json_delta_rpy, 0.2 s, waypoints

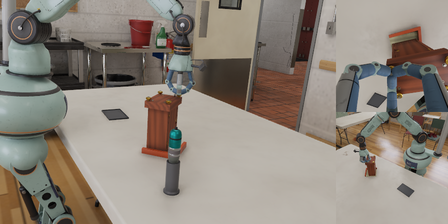R 447 -338 205, 0 1 -100, -100 8 0, 4, tips 0 -11 132, 8 5 132, -8 5 132. Base. Camera -193 -1315 494, 50 82 -29, 86 -51 6

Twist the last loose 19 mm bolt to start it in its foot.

{"arm": {"position": {"x": 0.4, "y": -0.1, "z": -0.5}, "rotation": {"roll": 0.0, "pitch": 0.0, "yaw": -8.8}, "grip": 0.00, "index": {"index_x": -2.0, "index_y": -0.3, "index_z": -0.9}, "middle": {"middle_x": 1.6, "middle_y": -2.4, "middle_z": -1.4}}}
